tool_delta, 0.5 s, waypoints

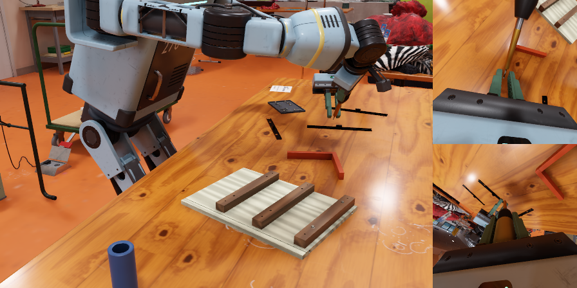R 332 281 1068, 5 71 70, -67 54 -51, 32. L 339 378 1181, -4 76 -64, -100 0 7, 14. Base. Camera 471, -1 37 93, 100 2 0

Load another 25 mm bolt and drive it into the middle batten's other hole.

R492583413479512478468 L419535435508479443495 B500500500
